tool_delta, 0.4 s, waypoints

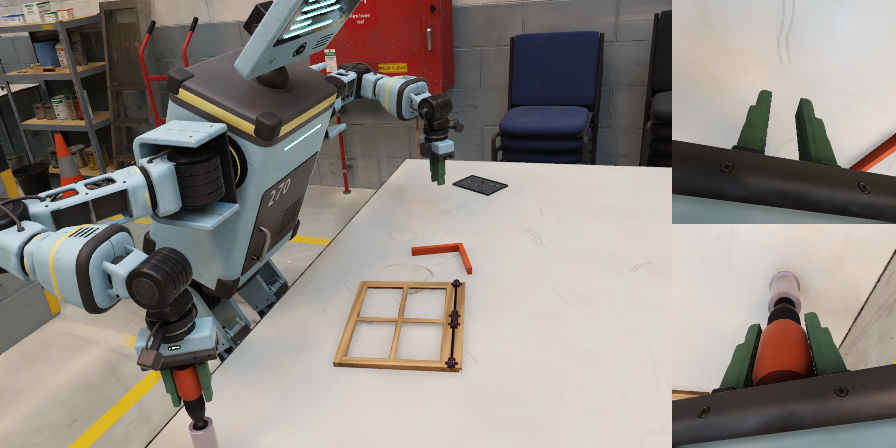R -294 606 739, 0 100 0, -99 0 -11, 38. L 220 641 1621, 0 100 1, 36 1 -93, 24. Base. Camera 755, -5 42 91, 99 11 0

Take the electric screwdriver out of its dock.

R498498441500500500462 L500500501 B500500500
